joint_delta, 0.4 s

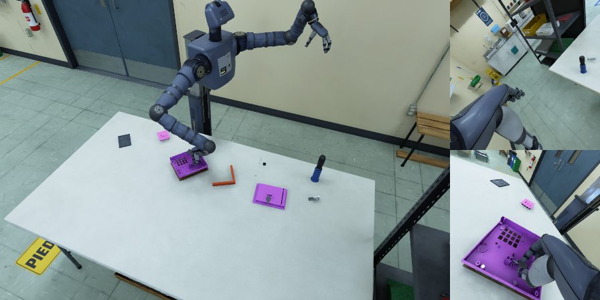R joints 7 76 -38 99 87 -96 -134, 251 -473 822, -6 -18 -98, -90 44 -3, 3, tips 16 34 124, 16 58 125, 7 45 63, -10 43 56, -22 41 51. L joints 90 42 -37 93 62 -115 32, 556 286 1318, 0 0 -100, -100 0 0, 96, tips 15 12 123, 21 -106 124, 4 -106 125, -13 -107 122, -28 -104 102. Torso joints 746. Base. Camera 1051 -1250 2042, -42 56 -71, 80 60 0

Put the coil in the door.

R460541515500559573432497t501512496i502489496m500500500r500500500l500500500 B500500500
